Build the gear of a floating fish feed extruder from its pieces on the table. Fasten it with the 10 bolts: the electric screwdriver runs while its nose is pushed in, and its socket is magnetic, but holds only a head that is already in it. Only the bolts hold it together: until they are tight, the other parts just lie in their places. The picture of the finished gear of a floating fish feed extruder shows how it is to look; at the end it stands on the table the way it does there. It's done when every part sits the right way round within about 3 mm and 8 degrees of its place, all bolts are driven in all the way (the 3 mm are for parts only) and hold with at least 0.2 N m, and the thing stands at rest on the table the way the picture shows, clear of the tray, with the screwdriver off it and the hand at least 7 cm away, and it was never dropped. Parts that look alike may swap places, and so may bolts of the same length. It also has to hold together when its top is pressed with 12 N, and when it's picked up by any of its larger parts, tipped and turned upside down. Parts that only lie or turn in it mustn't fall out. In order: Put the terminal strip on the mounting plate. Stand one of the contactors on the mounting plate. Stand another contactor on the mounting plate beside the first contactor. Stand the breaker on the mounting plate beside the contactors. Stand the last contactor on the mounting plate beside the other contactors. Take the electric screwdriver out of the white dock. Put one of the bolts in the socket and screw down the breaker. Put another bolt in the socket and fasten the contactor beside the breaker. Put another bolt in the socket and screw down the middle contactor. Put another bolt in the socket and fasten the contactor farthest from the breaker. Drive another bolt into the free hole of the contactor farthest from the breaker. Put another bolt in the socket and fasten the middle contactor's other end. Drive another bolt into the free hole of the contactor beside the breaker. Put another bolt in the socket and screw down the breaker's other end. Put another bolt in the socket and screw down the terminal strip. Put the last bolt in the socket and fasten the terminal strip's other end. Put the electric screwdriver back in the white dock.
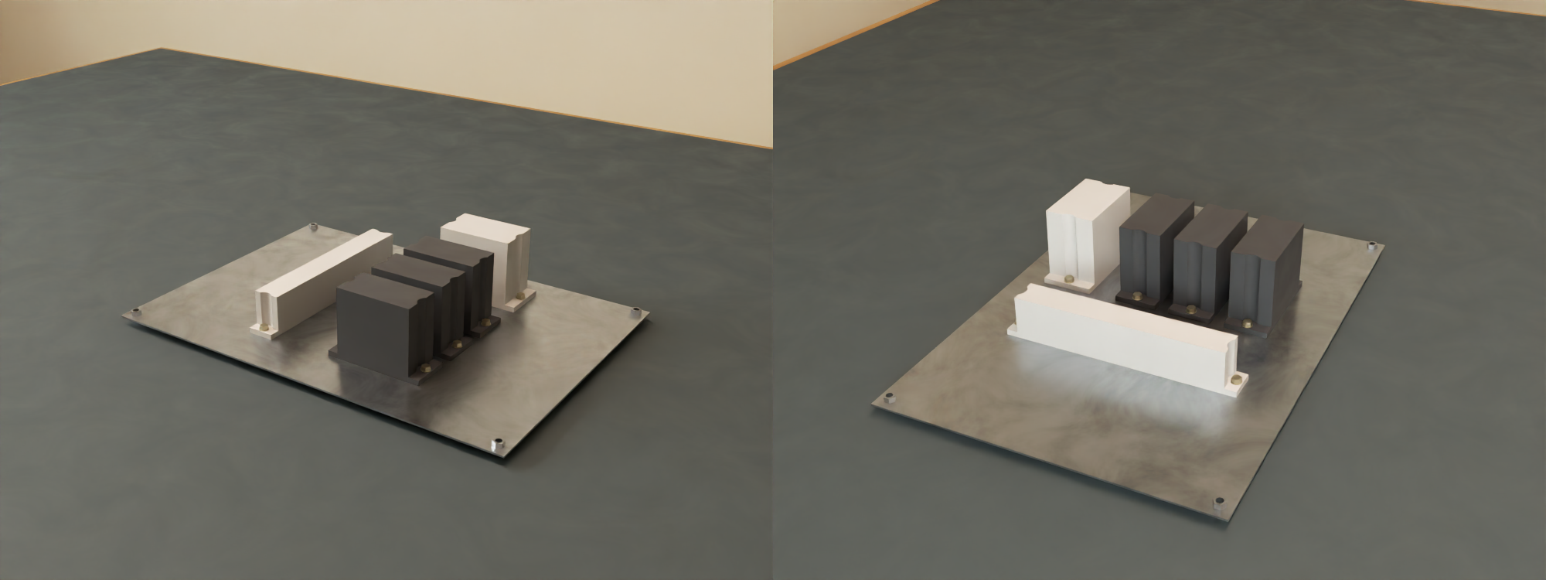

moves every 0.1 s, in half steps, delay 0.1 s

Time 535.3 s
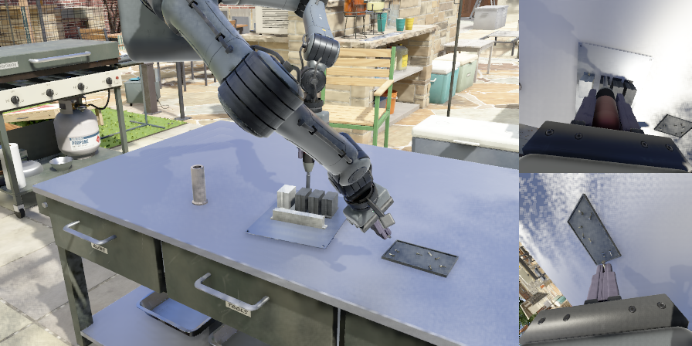C522 R565636494549578539436562456001e496538414 L531617571497600496590501456034e539515640

R468492502485460455500
R466494503484462452500
R466492503484464452500
R467492501482466452500
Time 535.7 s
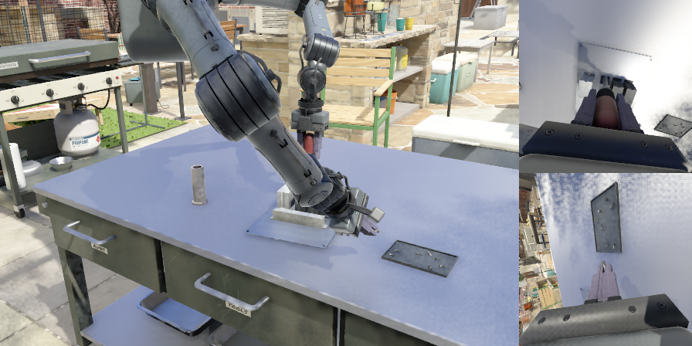C522 R558635495560564548476571434001e489539411 L531617571497600496590501456034e539515640

R467490501480468451500
R464490503480470451500
R464490505478474449500
R465490505476476448500e493524513
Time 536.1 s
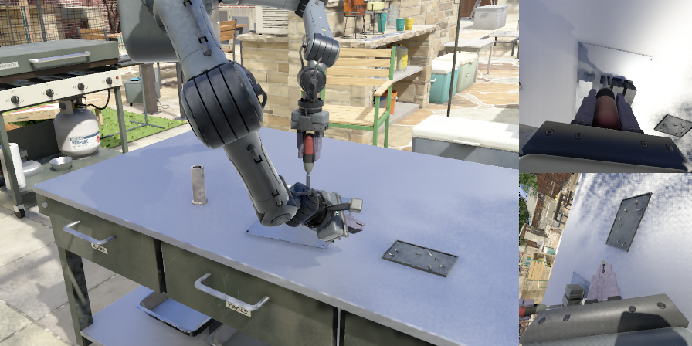C522 R550632495569548555519561423001e484543412 L531617571497600496590501456034e539515640

R467490506476478448500
R470492503475480446500
R466494503475484446500
R464494503475486446500
